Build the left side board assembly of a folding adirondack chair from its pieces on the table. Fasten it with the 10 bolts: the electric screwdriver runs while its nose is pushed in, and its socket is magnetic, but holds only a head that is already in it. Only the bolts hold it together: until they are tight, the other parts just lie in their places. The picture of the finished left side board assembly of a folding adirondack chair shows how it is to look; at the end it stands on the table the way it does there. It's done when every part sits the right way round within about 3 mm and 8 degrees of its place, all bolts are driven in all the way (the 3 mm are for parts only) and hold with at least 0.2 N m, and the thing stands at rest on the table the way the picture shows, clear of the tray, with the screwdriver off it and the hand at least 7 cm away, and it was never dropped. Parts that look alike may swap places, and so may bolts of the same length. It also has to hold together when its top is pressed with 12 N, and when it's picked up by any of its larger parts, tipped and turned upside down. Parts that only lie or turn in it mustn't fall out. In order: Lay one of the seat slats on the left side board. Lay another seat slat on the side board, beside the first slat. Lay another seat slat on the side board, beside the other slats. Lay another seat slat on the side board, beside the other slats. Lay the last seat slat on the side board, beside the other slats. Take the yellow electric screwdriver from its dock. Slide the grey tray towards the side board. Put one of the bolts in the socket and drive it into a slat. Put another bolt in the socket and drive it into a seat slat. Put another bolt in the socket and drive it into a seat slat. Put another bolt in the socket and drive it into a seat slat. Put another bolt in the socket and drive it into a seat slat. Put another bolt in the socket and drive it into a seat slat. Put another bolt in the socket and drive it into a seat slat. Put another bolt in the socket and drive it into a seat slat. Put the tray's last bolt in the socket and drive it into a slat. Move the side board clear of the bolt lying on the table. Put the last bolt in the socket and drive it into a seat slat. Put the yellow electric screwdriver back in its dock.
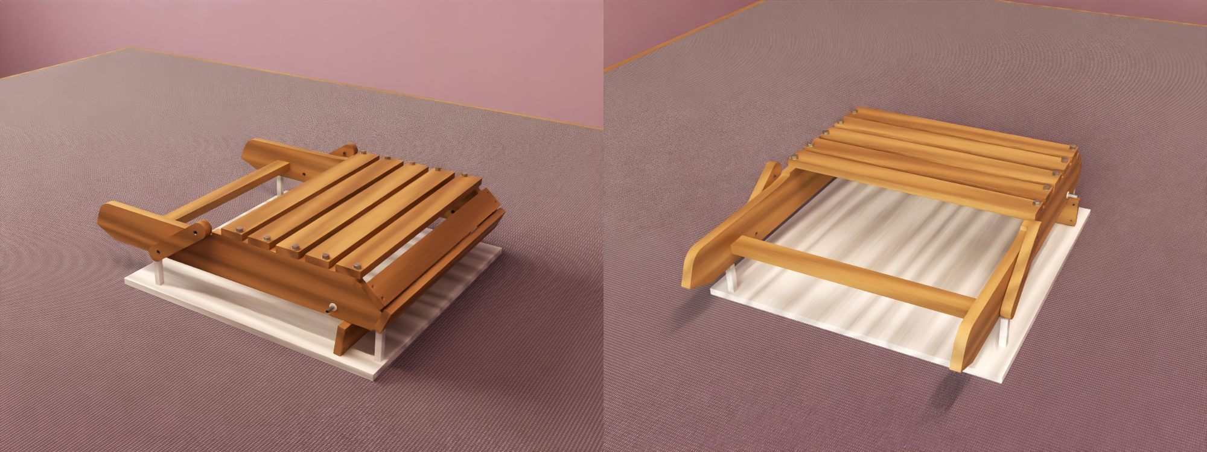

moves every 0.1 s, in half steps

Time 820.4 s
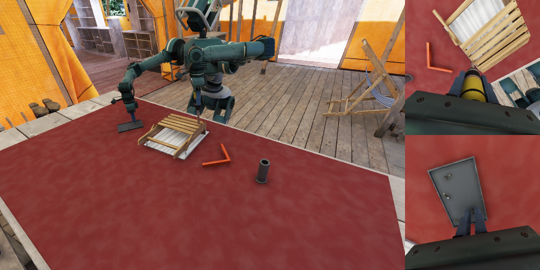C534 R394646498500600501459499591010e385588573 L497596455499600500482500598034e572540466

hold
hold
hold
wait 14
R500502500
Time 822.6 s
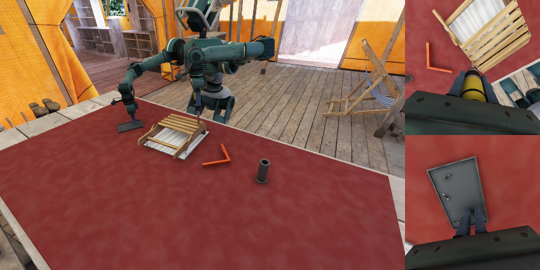C534 R393648498500600501457499590010e385588573 L497597454499600500482500598034e572540466

R499512502 L500502500
R500508500
R502508501 L500500500
hold
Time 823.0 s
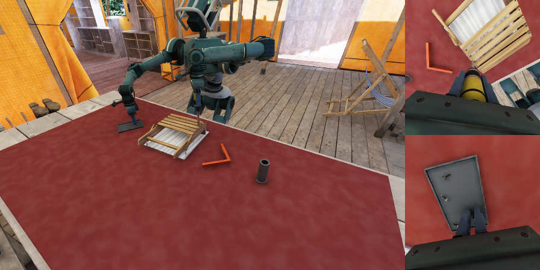C534 R393651498500600501456499590010e385589573 L497597454499600500482500598034e572541466

R500502500
hold
R500500500 L499498502
L497498500
L498498499
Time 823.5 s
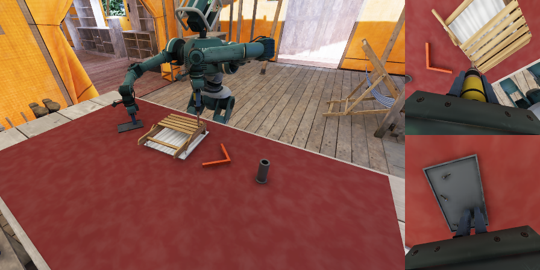C534 R393651498500600501456499590010e385589573 L497597455499600500482500598034e571541466

hold
L501498498
L503498500
L502498501
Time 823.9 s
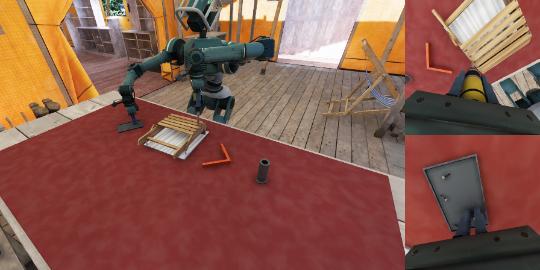C534 R393651498500600501456499590010e385589573 L497597454499600500482500598034e572541466

L500500503
hold
L500502500
L500500500
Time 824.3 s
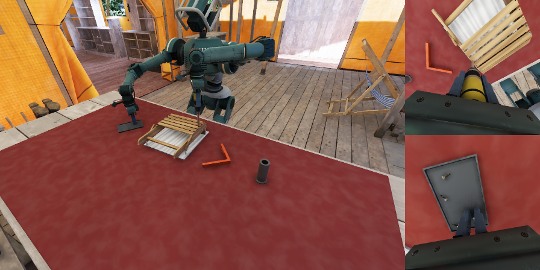C534 R393651498500600501456499590010e385589573 L497598455499600500482500598034e572541466

hold
hold
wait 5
R500500500500500500497
L500500500
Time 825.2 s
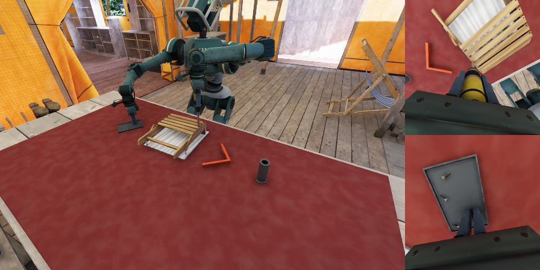C534 R393651498500600501456499590004e385589573 L497598455499600500482500598034e572541466

R500500500500500500497 L500502500
L500504500
L499508502
L499508502
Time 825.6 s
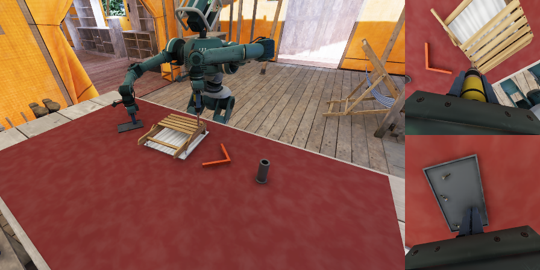C534 R393651498500600501456499590002e385589573 L497599455499600500482500598034e571541466

L500510500
R500500500 L500512500
L500512500
hold
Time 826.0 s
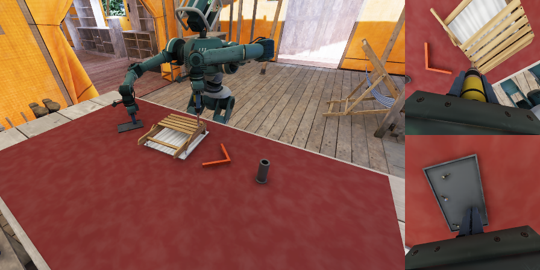C534 R394651498500600501456500590002e385589573 L497600455499600500482500598034e571542466

hold
hold
hold
hold
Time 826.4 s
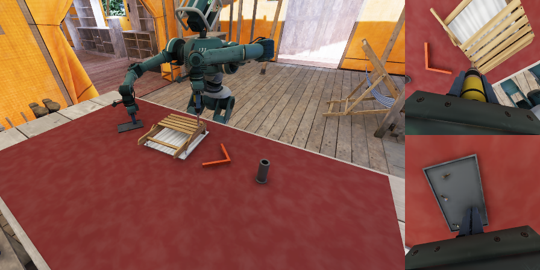C534 R394651498500600501456499590002e385589573 L497600455499600500482500598034e571542466

hold
hold
hold
hold
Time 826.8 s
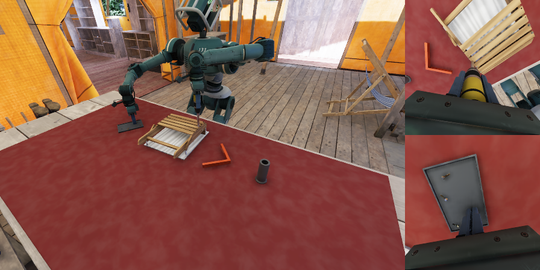C534 R393651498500600501456499590002e385589573 L497600455499600500482500598034e571542466

hold
hold
hold
hold
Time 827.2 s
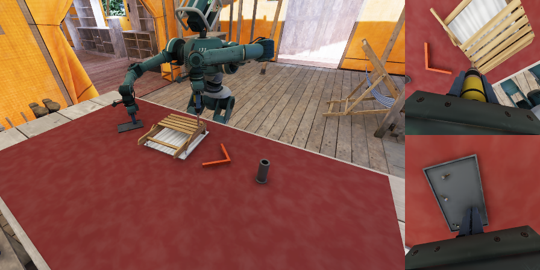C534 R393651498500600501456499590002e385589573 L497600455499600500482500598034e571542466

hold
hold
hold
hold
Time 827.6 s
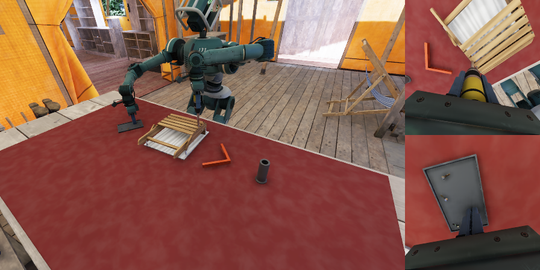C534 R393651498500600501456499590002e385589573 L497600455499600500482500598034e571542466

hold
hold
R500498500
R500494500 L500504500
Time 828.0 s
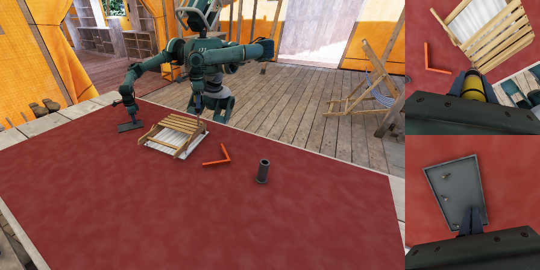C534 R394650499500600501456499590002e385589573 L497600455499600500482500598034e571542466

R501486498 L500502500
R505474497498502499500 L500500500
R512462495495506496500
R528458489493514489500
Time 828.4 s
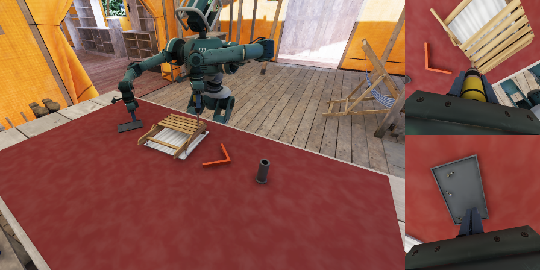C534 R395644498502600498459502591002e385588573 L497600454499600500482500598034e571542466

R550460482491524482500
R573464473489532475500
R591470470488538468500 L500504500
R598472465489544464500
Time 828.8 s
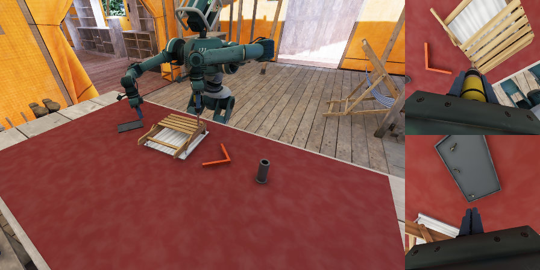C534 R411637492519597487484516598002e385589573 L497600454499600500482500598034e571542466

R599470461490546460500 L500506500
R602470461491544458500 L500508500
R606468464495542456500 L502510501
R606468464498542453500 L503512500
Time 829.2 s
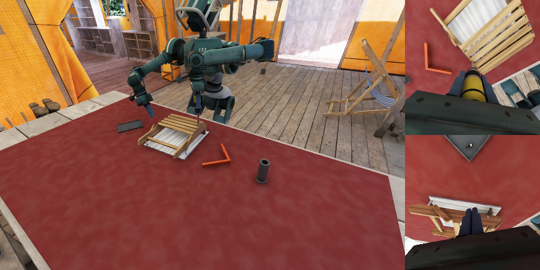C534 R432630484541587473521520596002e388594570 L497600455499600499482500598034e571542466

R602468463499540452500 L501514498
R598470462500538453500
R595472463504534456500 L500510500
R585486465504526461500
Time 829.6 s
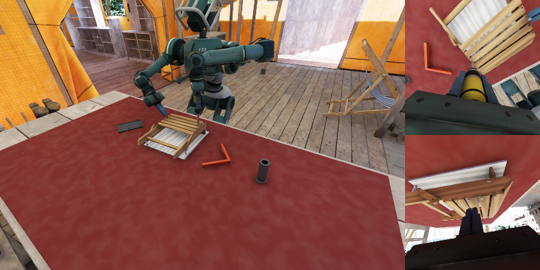C534 R452624476558571461550507586002e394602567 L497601454499600500482500598034e571542466

R573498467503518471500
R553512474503510481500
R535520480501504490500
R520524488500502497500
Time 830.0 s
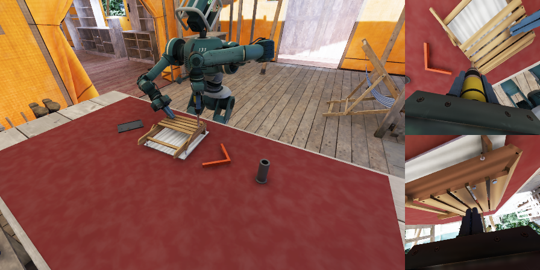C534 R463627471563565457556500583002e400607563 L497601454499600500482500598034e571542466

R509522492
R504518495
R501516498
R500510500
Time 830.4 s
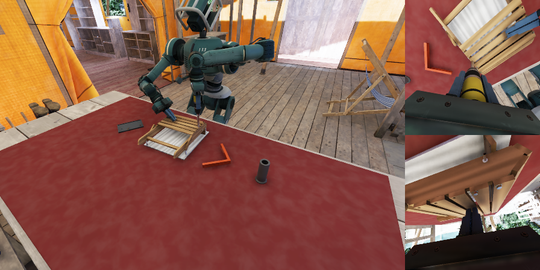C534 R463629470563564457556500583002e402608563 L497601455499600499482500598034e571542466

R500512500
hold
hold
hold
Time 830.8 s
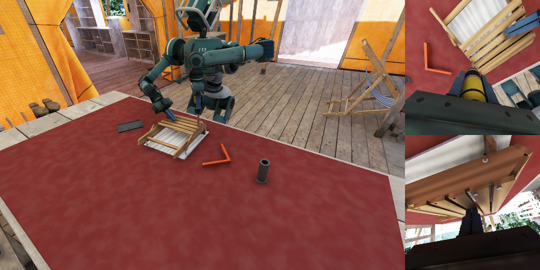C534 R463629470563564456556500583002e402608563 L497601455499600499482500598034e571542466

hold
hold
hold
hold
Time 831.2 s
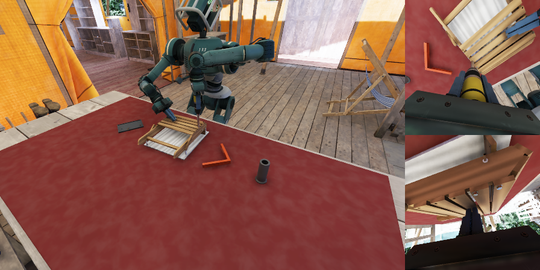C534 R463629470563564456556500583002e402608563 L497601455499600499481500598034e572542466

hold
hold
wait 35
L500504500
L500498500e500492503
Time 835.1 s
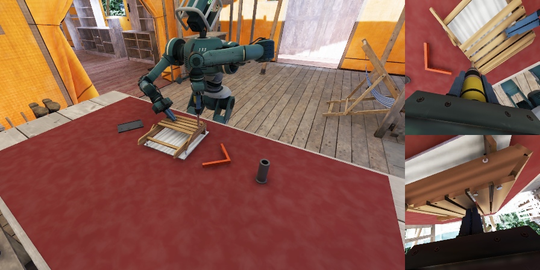C534 R463629470563564456556500583002e402608563 L497601455499600499482500598034e571542466

L500496500
L500494500
L500490500
L500484500
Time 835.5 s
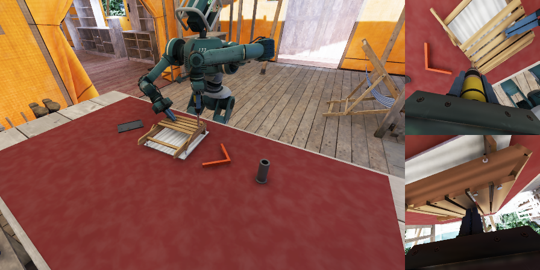C534 R463629470563564457556500583002e402609563 L497600455498600499482500598034e572541466

L500480500
L498484499
R500508500 L489482504
R499504502 L472478511
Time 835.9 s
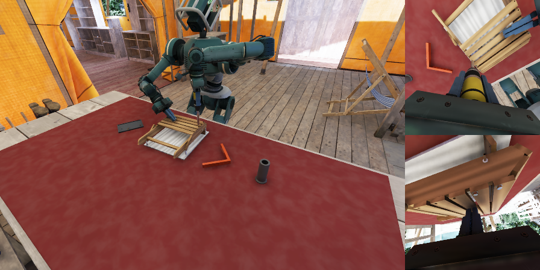C534 R463629470563564457556500583002e402608563 L496596455499600500482500598034e571540466

R493494502498500499500 L451476521
R485486505497500495500 L432478531
R468480512492500488500 L416482537e423472495
R449484520487500481500 L409484539
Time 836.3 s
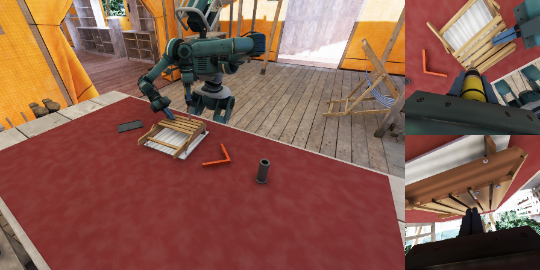C534 R460627471566560455556500583002e400609566 L483592461499600500482500598034e558535465

R430490527484500473500 L408486540
R419492531479500466500 L408486543
R409494533476500464500 L408486543
R408496534476500466500 L407488542e409486520
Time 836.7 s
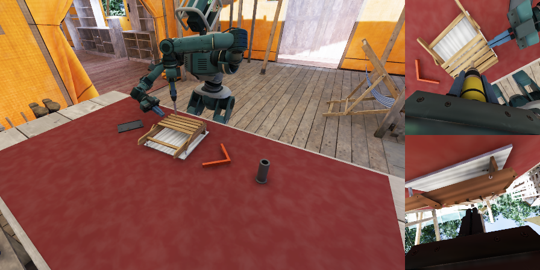C534 R444625478577537448556500583002e398615581 L464589470499600500482500598034e539532467

R420496532479500472500 L407490542
R434496528485500477500 L404486542
R453498521492500485500 L406486543
R468502512495500493500 L408488540
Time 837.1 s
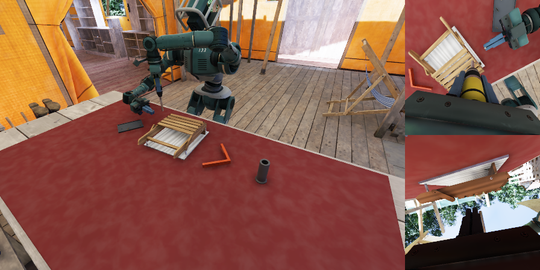C534 R430624484581518444557500582002e398619589 L444587479499600500482500598034e519531473

R484502507 L421492535
R492500504 L437498528
L458504519
L475508511
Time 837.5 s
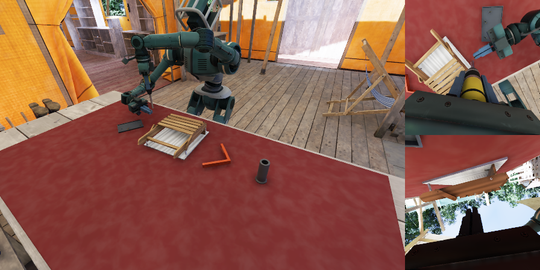C534 R427624485581517444557500582002e398619589 L430587485499600500482500598034e506533480

L492508504
L499506502
hold
hold
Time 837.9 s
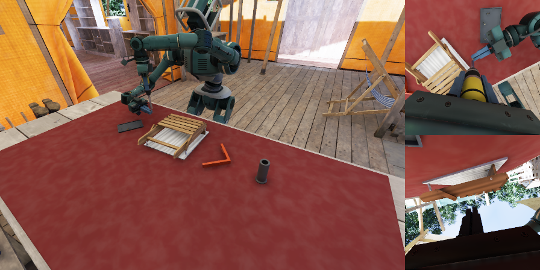C534 R427624485581517444557500582002e398619589 L429588486499600500482500598034e505534480

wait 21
L498498499500498500500
L496498499499494502500
L493500499499490502500
L493502499502490501500
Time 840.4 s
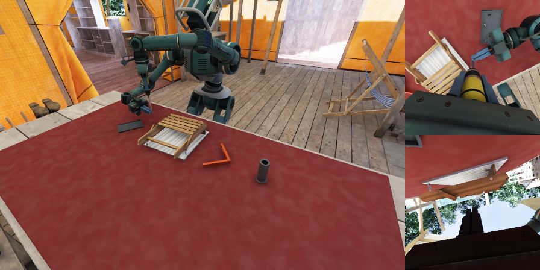C534 R427624485581517444557500582002e398619589 L428588486498600499478500598034e504533481

L494502498502492501500
L497502497
hold
L500500500
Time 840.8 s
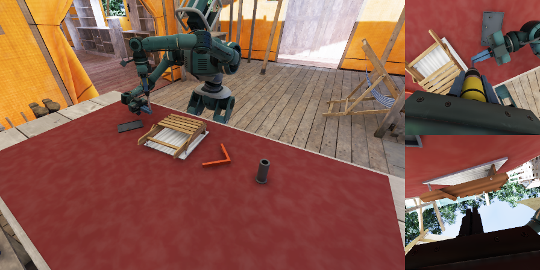C534 R427624485581517444557500582002e398619589 L428589485498600500474499597034e504534481

L500500500
L500502500
hold
hold
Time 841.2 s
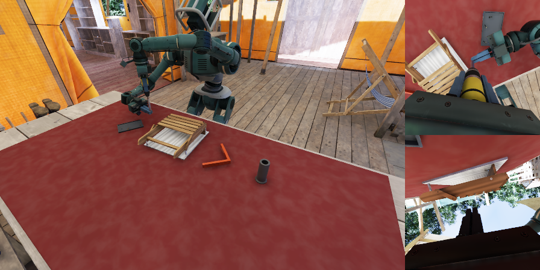C534 R427624485581517444557500582002e398619589 L427590485498600500474499597034e504534481

L500498497500496500500
L501498498500490500500
L502498501500486500500
L502498504500484500500
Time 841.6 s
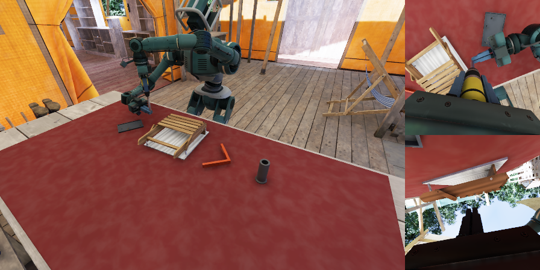C534 R427624485581517444557500582002e398619589 L428590485498600500469499595034e504534481

L502498504500484500500
L499498504500484500500
L497498503500484500500
L497498500500484500500
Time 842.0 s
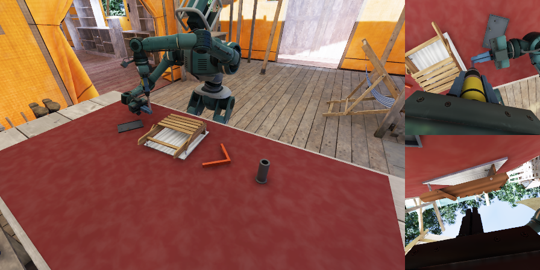C534 R427624485581517444557500582002e398619589 L427589486497600500458499591034e504534481

L497498497500496500500e496494505
L500500497500526500500
L501500498500538500500
L503502500500508500500
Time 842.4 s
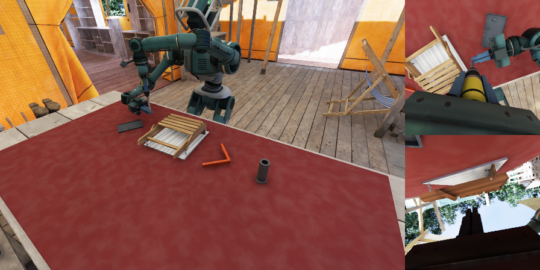C534 R427624485581517444557500582002e398618589 L427590485497600500468499595034e503534481

L502500501500482500500
L502498501500486500500
L500496500500500500500
hold
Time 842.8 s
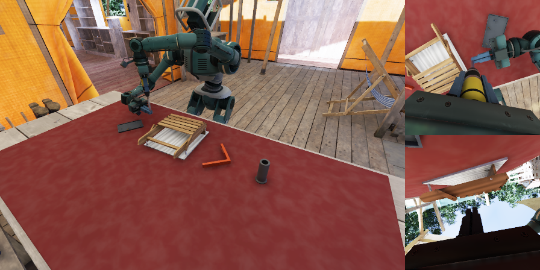C534 R427624485581517444557500582002e398618589 L427590485497600500462499593034e504533481

hold
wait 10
L502498501500502500500
L502498501500504500500
L500498500500504500500
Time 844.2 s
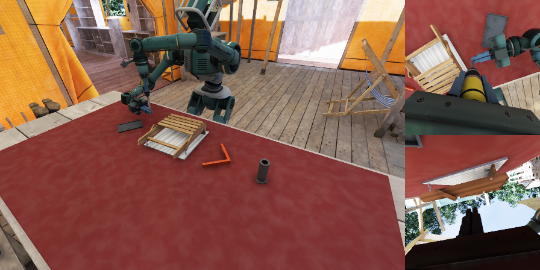C534 R427624485581517444557500582002e398618589 L427589485497600500464499593034e504533481

L500498500500504500500
hold
L502498501500502500500
hold
L503500500
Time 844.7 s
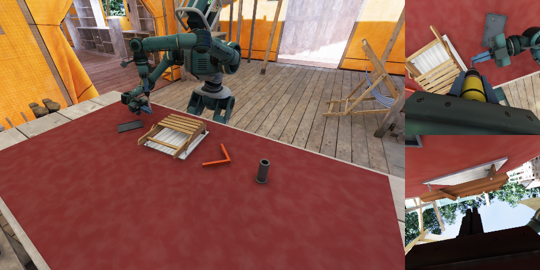C534 R427624485581517444557500582002e398618589 L428590485497600500466499594034e504533481

L502500501500494500500
L500498503500488500500
L497498503501484498500
L497498500501484498500
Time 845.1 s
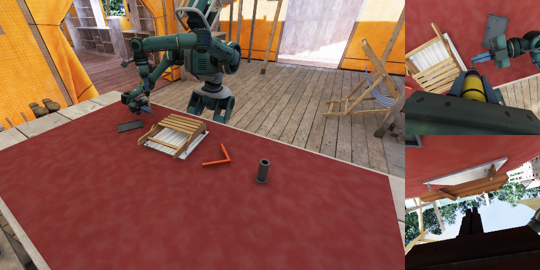C534 R427624485581517444557500582002e398618589 L427589486498600500459499591034e504533481

L498500496500482500500
L500500497500482500500
L501500498500484500500
L503500500500486500500
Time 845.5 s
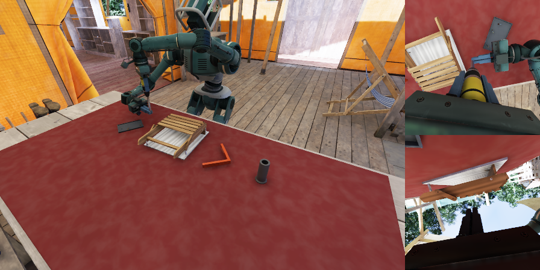C534 R427624485581517444557500582002e398618589 L427590485498600500448499586034e503533482

L502500501500512500500
L502500501500540500500
L502500501500526500500
L502500501500490500500
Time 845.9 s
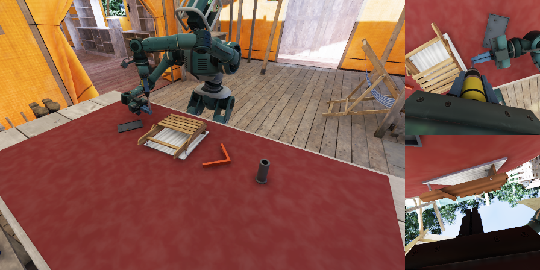C534 R427624485581517444557500582002e398618589 L428590485497600500461499592034e504534481

L502496501500480500500
L502496501501494498500
hold
hold
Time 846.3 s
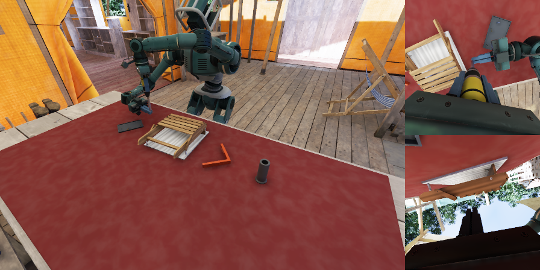C534 R427624485581517444556500583002e398618589 L428590485497600500454499589034e504533481

hold
hold
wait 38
R500502500500500500508
hold
